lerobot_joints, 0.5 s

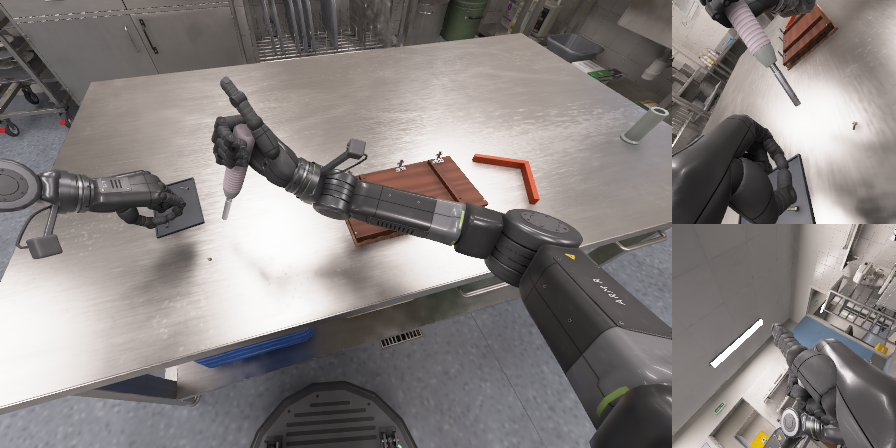R joints 72 18 -81 88 43 35 115, 463 152 261, -50 75 43, 86 39 32, 0, tips 66 95 80, 22 35 68, 5 31 61, -11 28 58, -27 37 70. L joints 66 74 -62 103 -71 47 131, 501 296 48, 19 -10 -98, -46 87 -18, 0, tips 18 -38 106, 19 -51 108, 7 -44 71, -10 -41 63, -21 -40 57. Torso joints 179. Base. Camera 157 -3 490, 58 -5 -81, -6 -100 1
{"right_j1.pos": 72.0, "right_j2.pos": 17.6, "right_j3.pos": -80.5, "right_j4.pos": 87.8, "right_j5.pos": 43.2, "right_j6.pos": 35.1, "right_j7.pos": 114.5, "right_grip.pos": 0, "right_thumb_x.pos": 65.8, "right_thumb_y.pos": 94.8, "right_thumb_z.pos": 79.9, "right_index_x.pos": 21.5, "right_index_y.pos": 34.9, "right_index_z.pos": 68.1, "right_middle_x.pos": 5.2, "right_middle_y.pos": 30.5, "right_middle_z.pos": 61.3, "right_ring_x.pos": -11.0, "right_ring_y.pos": 28.1, "right_ring_z.pos": 57.6, "right_little_x.pos": -27.1, "right_little_y.pos": 36.9, "right_little_z.pos": 70.1, "left_j1.pos": 66.3, "left_j2.pos": 74.4, "left_j3.pos": -62.3, "left_j4.pos": 103.4, "left_j5.pos": -70.8, "left_j6.pos": 46.9, "left_j7.pos": 130.9, "left_grip.pos": 0, "left_thumb_x.pos": 17.7, "left_thumb_y.pos": -38.2, "left_thumb_z.pos": 106.0, "left_index_x.pos": 19.2, "left_index_y.pos": -51.3, "left_index_z.pos": 107.6, "left_middle_x.pos": 6.8, "left_middle_y.pos": -43.7, "left_middle_z.pos": 70.7, "left_ring_x.pos": -9.5, "left_ring_y.pos": -40.6, "left_ring_z.pos": 62.9, "left_little_x.pos": -21.4, "left_little_y.pos": -39.7, "left_little_z.pos": 57.1, "t1.pos": 179.4, "forward.pos": 0.0, "left.pos": 0.0, "turn_left.pos": 0.0}

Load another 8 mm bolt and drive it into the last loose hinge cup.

{"right_j1.pos": 72.1, "right_j2.pos": 17.6, "right_j3.pos": -80.5, "right_j4.pos": 87.9, "right_j5.pos": 43.2, "right_j6.pos": 35.0, "right_j7.pos": 114.4, "right_grip.pos": 0, "right_thumb_x.pos": 63.8, "right_thumb_y.pos": 95.8, "right_thumb_z.pos": 79.9, "right_index_x.pos": 21.8, "right_index_y.pos": 37.5, "right_index_z.pos": 63.2, "right_middle_x.pos": 5.2, "right_middle_y.pos": 35.3, "right_middle_z.pos": 56.3, "right_ring_x.pos": -11.6, "right_ring_y.pos": 31.2, "right_ring_z.pos": 53.1, "right_little_x.pos": -27.2, "right_little_y.pos": 37.5, "right_little_z.pos": 66.6, "left_j1.pos": 61.0, "left_j2.pos": 74.8, "left_j3.pos": -56.7, "left_j4.pos": 101.8, "left_j5.pos": -53.9, "left_j6.pos": 51.6, "left_j7.pos": 98.8, "left_grip.pos": 0, "left_thumb_x.pos": 17.7, "left_thumb_y.pos": -39.3, "left_thumb_z.pos": 105.6, "left_index_x.pos": 19.2, "left_index_y.pos": -49.6, "left_index_z.pos": 106.5, "left_middle_x.pos": 6.7, "left_middle_y.pos": -43.7, "left_middle_z.pos": 71.0, "left_ring_x.pos": -9.6, "left_ring_y.pos": -40.7, "left_ring_z.pos": 63.6, "left_little_x.pos": -21.1, "left_little_y.pos": -39.9, "left_little_z.pos": 57.7, "t1.pos": 179.5, "forward.pos": 0.0, "left.pos": -0.1, "turn_left.pos": 0.0}
